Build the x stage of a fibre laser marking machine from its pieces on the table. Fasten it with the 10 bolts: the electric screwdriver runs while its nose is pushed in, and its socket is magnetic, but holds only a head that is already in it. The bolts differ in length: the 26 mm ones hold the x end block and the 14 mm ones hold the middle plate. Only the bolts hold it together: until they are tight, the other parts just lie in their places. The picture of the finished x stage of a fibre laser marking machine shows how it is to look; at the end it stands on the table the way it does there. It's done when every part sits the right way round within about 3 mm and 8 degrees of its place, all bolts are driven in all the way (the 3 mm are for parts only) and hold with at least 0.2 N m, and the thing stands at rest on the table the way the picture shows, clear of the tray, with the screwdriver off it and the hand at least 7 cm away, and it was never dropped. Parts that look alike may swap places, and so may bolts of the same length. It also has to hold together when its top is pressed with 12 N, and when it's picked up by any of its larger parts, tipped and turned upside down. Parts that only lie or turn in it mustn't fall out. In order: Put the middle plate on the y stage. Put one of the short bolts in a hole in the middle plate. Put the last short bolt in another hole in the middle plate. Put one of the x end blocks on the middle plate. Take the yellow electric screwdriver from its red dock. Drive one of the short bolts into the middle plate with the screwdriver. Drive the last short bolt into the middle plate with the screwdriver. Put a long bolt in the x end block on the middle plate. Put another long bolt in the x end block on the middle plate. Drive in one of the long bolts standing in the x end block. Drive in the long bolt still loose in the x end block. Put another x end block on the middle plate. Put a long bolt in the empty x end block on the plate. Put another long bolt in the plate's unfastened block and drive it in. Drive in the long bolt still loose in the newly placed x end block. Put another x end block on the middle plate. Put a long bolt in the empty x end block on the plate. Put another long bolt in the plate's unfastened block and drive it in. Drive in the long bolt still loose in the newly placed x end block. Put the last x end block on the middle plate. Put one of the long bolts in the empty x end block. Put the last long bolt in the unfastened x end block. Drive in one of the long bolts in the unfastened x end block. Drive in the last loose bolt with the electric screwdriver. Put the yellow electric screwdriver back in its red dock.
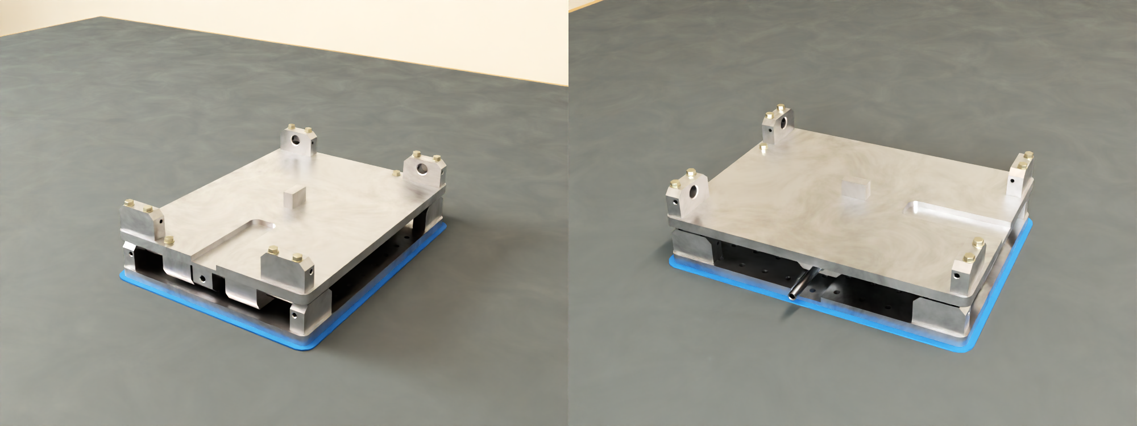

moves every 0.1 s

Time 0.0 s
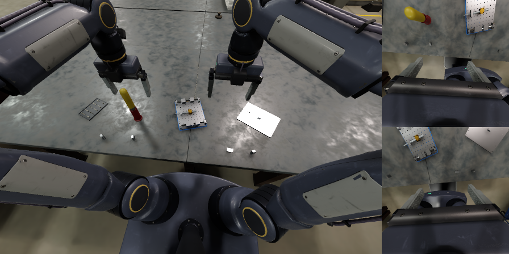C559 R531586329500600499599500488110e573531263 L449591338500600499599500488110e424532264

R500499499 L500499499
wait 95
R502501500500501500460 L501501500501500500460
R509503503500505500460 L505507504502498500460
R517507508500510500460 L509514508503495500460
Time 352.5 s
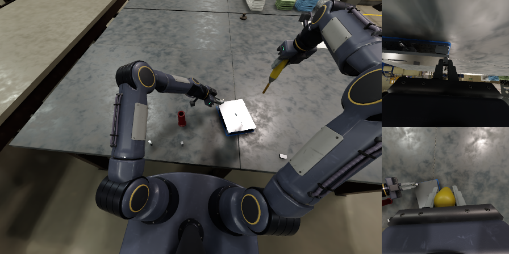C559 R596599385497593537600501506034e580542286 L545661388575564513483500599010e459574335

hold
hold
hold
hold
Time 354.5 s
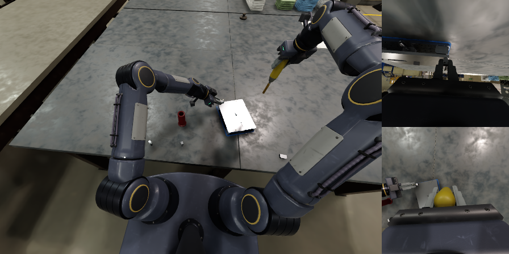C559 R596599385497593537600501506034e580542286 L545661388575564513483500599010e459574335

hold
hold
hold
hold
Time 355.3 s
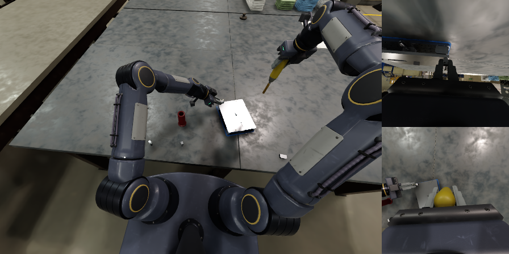C559 R596599385497593537600501506034e580542286 L545661388575564513483500599010e459574335

hold
hold
hold
hold
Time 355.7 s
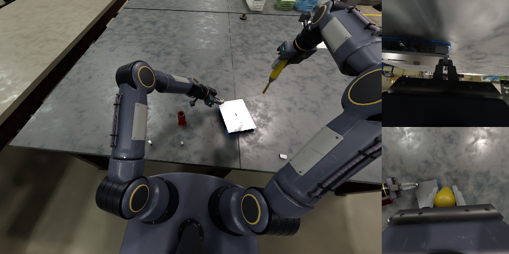C559 R596599385497593537600501506034e580542286 L545661388575564513483500599010e459574335

hold
hold
hold
hold
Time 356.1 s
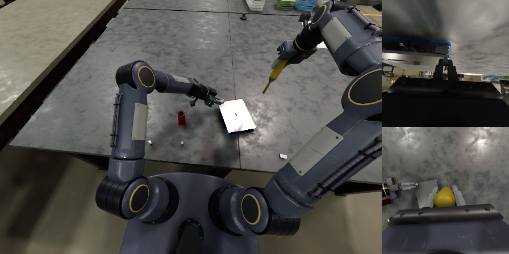C559 R596599385497593537600501506034e580542286 L545661388575564513483500599010e459574335

hold
hold
hold
hold
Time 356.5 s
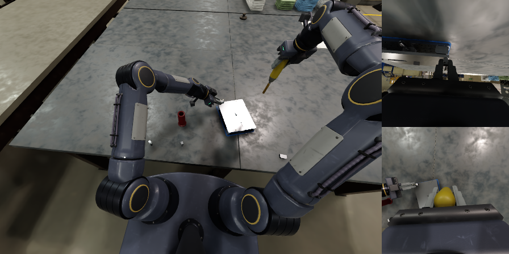C559 R596599385497593537600501506034e580542286 L545661388575564513483500599010e459574335

R494499499
R486500501
R475501503
R465503505
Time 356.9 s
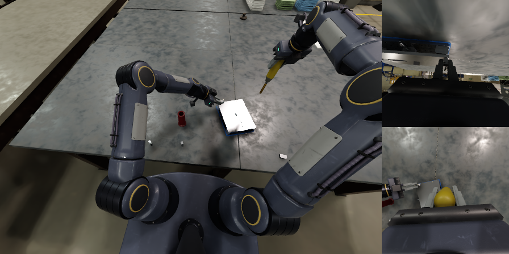C559 R591600386497593537600501506034e579541286 L545661388575564513483500599010e459574335

R458505505
R453507505
R450509504
R452510504501501500500
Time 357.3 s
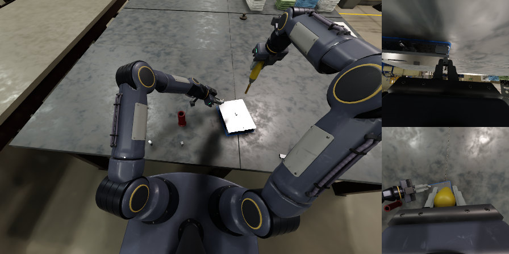C559 R573604389497593537600501506034e573540288 L545661388575564513483500599010e459574335

R451512504
R454514504
R460516504
R468519502
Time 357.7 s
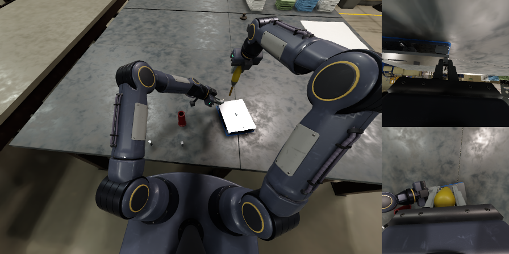C559 R553611391498592538600501505034e565540292 L545661388575564513483500599010e459574335

R480516501
R491512499
R498506499
R500503499
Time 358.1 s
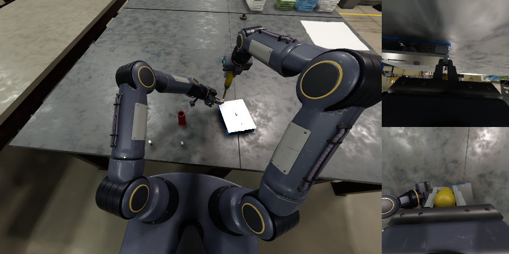C559 R548617392498592538600501505034e563541294 L545661388575564513483500599010e459574335

R500501498
R500500498
hold
hold
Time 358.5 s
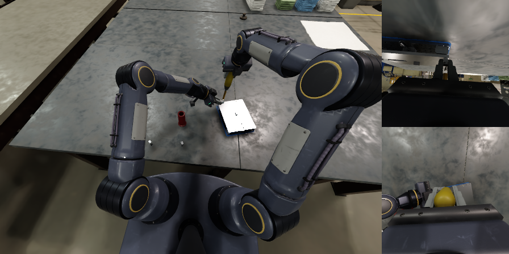C559 R548618392497592538600501505034e563542294 L545661388575564513483500599010e459574335

hold
hold
hold
hold
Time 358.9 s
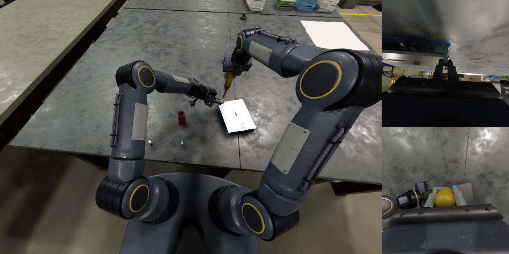C559 R548618392497592538600501505034e563542294 L545661388575564513483500599010e459574335

hold
hold
hold
hold
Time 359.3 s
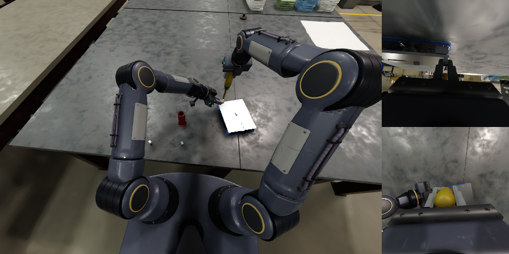C559 R548618392497592538600501505034e563542294 L545661388575564513483500599010e459574335

hold
hold
hold
hold
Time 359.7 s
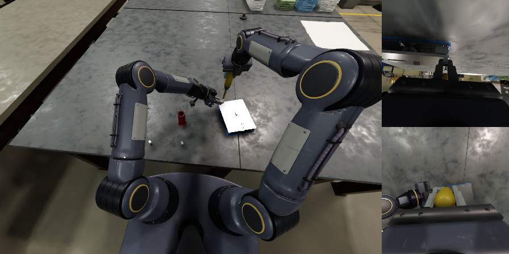C559 R548618392497592538600501505034e563542294 L545661388575564513483500599010e459574335

hold
hold
hold
hold
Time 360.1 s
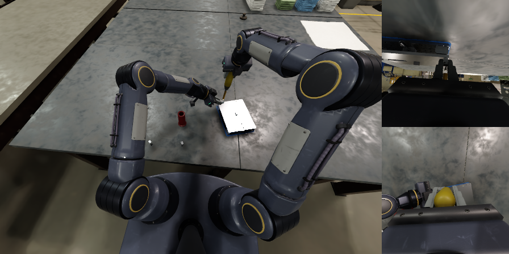C559 R548618392497592538600501505034e563542294 L545661388575564513483500599010e459574335

hold
hold
hold
hold
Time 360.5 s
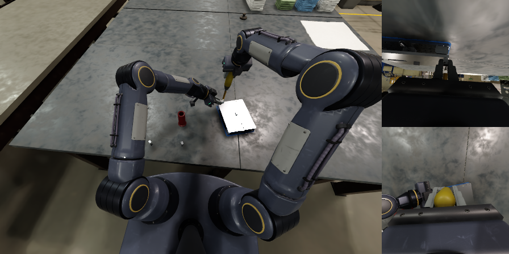C559 R548618392497592538600501505034e563542294 L545661388575564513483500599010e459574335

hold
hold
hold
hold
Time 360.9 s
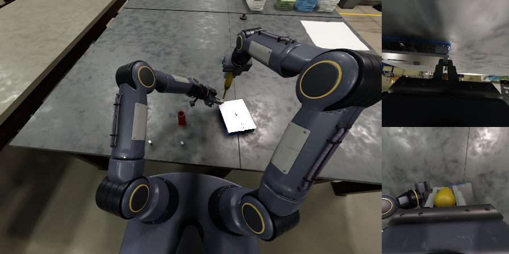C559 R548618392497592538600501505034e563542294 L545661388575564513483500599010e459574335

hold
hold
hold
hold
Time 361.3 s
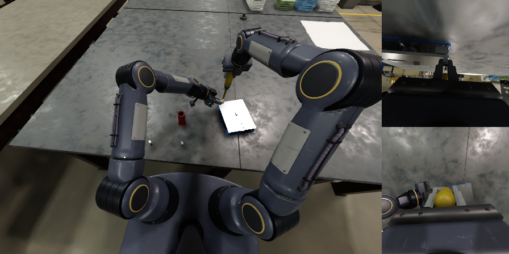C559 R548618392497592538600501505034e563542294 L545661388575564513483500599010e459574335

hold
hold
hold
hold
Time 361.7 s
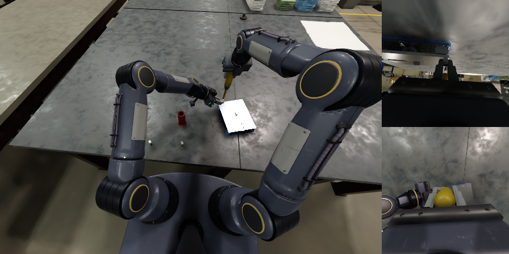C559 R548618392497592538600501505034e563542294 L545661388575564513483500599010e459574335

hold
hold
hold
hold
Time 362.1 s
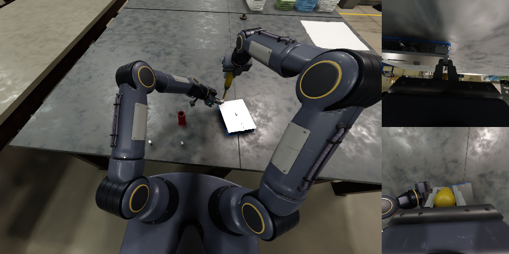C559 R548618392497592538600501505034e563542294 L545661388575564513483500599010e459574335

hold
hold
hold
hold
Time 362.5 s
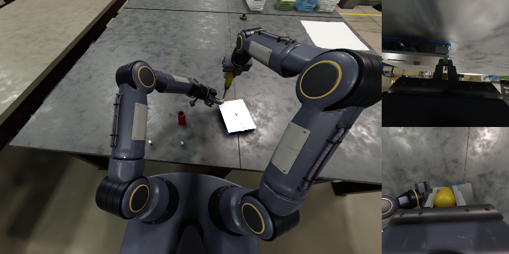C559 R548618392497592538600501505034e563542294 L545661388575564513483500599010e459574335

hold
hold
hold
hold
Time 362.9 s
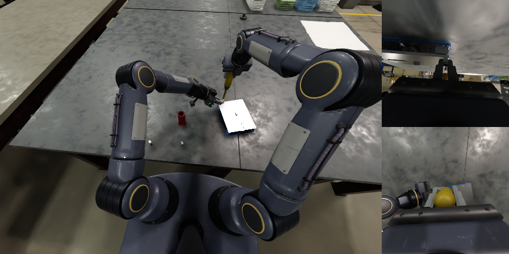C559 R548618392497592538600501505034e563542294 L545661388575564513483500599010e459574335

hold
hold
hold
hold
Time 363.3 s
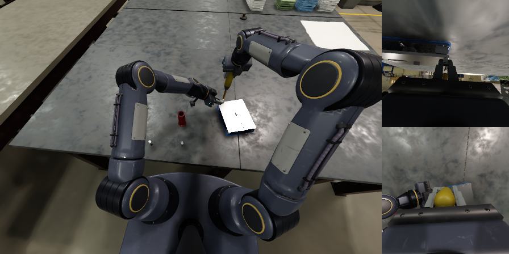C559 R548618392497592538600501505034e563542294 L545661388575564513483500599010e459574335

hold
hold
hold
hold
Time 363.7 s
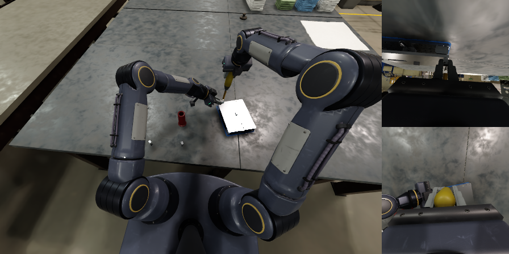C559 R548618392497592538600501505034e563542294 L545661388575564513483500599010e459574335

R500501499
R500505499
R500508498
R500508498
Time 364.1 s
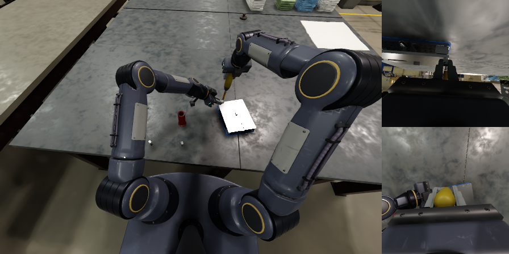C559 R548619392497592538600501505034e563542295 L545661388575564513483500599010e459574335

R500509499
hold
hold
hold
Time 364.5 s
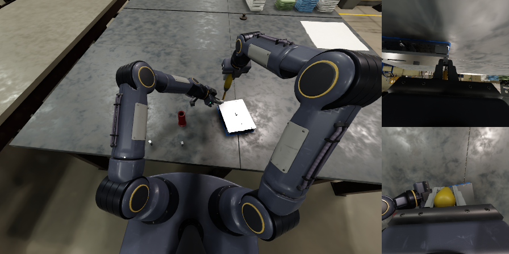C559 R548620392497592538600501505034e563542296 L546661388575564514483500598010e459574335

hold
hold
hold
hold
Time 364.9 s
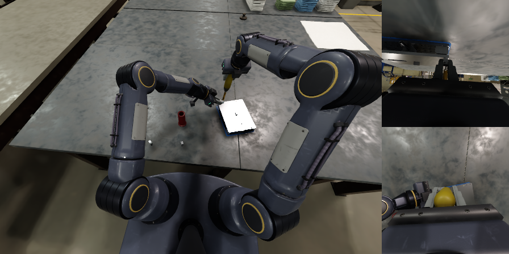C559 R548621392497592538600501505034e563542296 L546661388575564513483500599010e459574335

hold
hold
hold
R500504499
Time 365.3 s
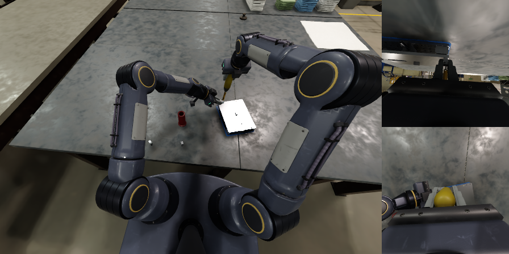C559 R548621392497592538600501505034e563542296 L546661388575564513483500599010e459574335

R500505499
hold
R500505499
hold
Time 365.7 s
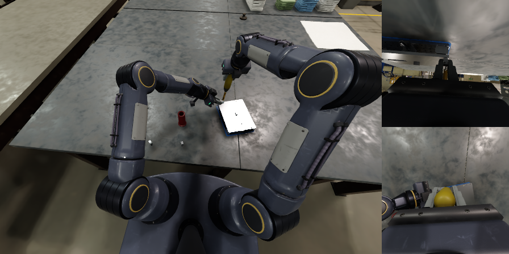C559 R548621392497592538600501505034e563542296 L546661388575564513483500599010e459574335

hold
R500506499
hold
hold
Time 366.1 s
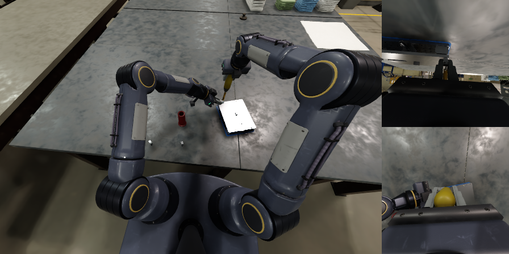C559 R548621392497592538600501505034e563542296 L546661388575564513483500598010e459574335

hold
hold
hold
hold
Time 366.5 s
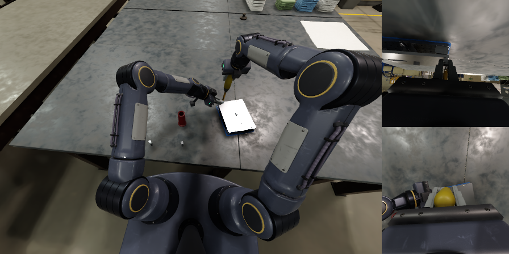C559 R548621392497592538600501505034e563542296 L546661388575564513483500599010e459574335

hold
R500506498
hold
hold
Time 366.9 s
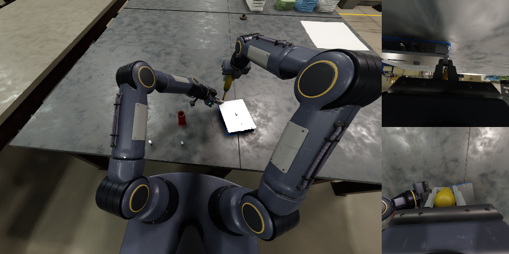C559 R548622392497592538600501505034e563542296 L546661388575564513483500599010e459574335

hold
hold
hold
R500506499
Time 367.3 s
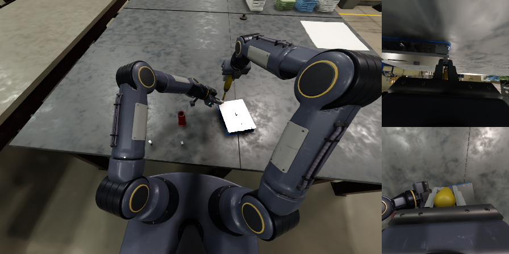C559 R548622392497592538600501505034e563542296 L546661388575564513483500599010e459574335

hold
hold
hold
hold
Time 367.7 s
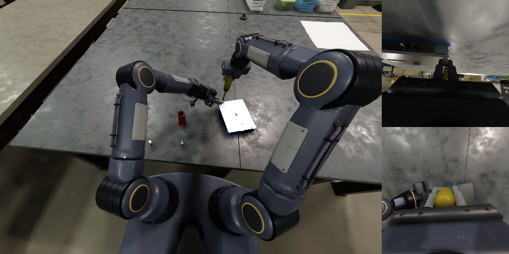C559 R548622392497592538600501505034e563542296 L546661388575564513483500599010e459574335

hold
R500506499
hold
hold
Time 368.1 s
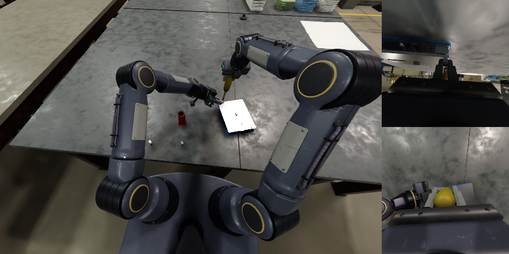C559 R548622392497592538600501505034e563542296 L546661388575564513483500599010e459574335

hold
R500506498
hold
hold
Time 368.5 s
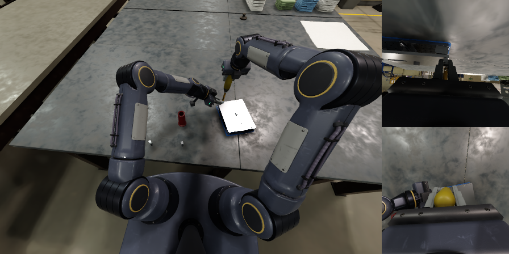C559 R548622392497592538600501505034e563542296 L546661388575564513483500599010e459574335

R500506499
hold
hold
hold
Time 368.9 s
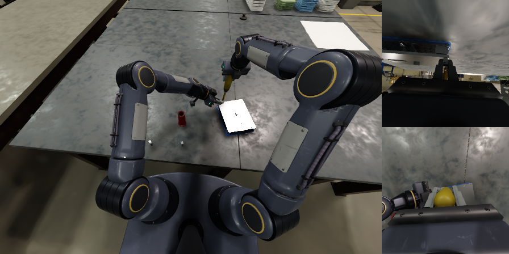C559 R548622392497592538600501505034e563543296 L546661388575564513483500599010e459574335

R500506499
hold
hold
R500506498
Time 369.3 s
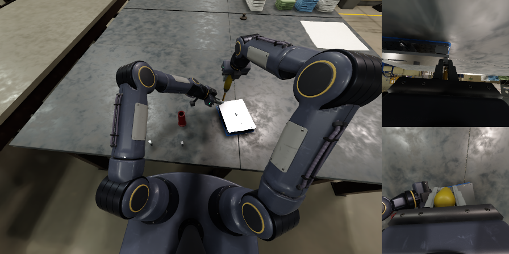C559 R548622392497592538600501505034e563543296 L546661388575564513483500599010e459574335

hold
hold
R500506499
hold
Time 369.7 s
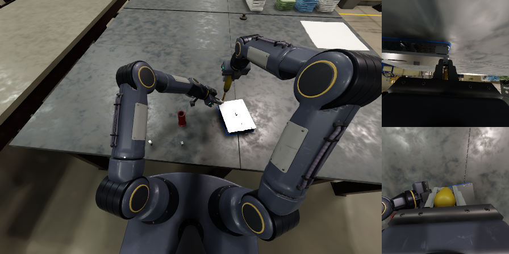C559 R548622392497592538600501505034e563543296 L546661388575564513483500598010e459574335

hold
R500506499500502500500
hold
hold
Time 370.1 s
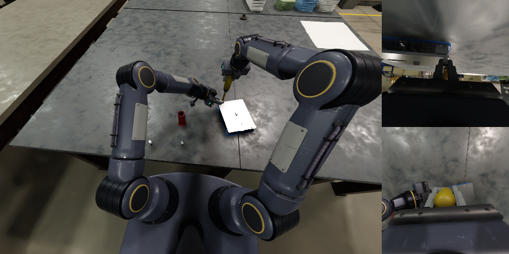C559 R548622392498592538600501504034e562543296 L546661388575564513483500599010e459574335

L500499499500500500514
R500504499 L500499499500500500510
R500501499
R500497498
R500494498
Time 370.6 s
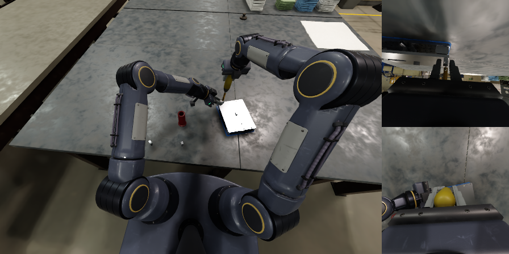C559 R548622392498592538600501504034e563542296 L546661388575564513483500599020e459574335

R500493498
R500490498
R500489498
R500493499
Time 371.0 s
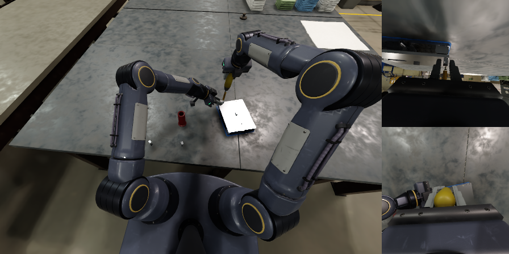C559 R548619392498592538600501504034e563542294 L546661387575564513483500599020e459574335

R500496499
hold
hold
hold
L499499499
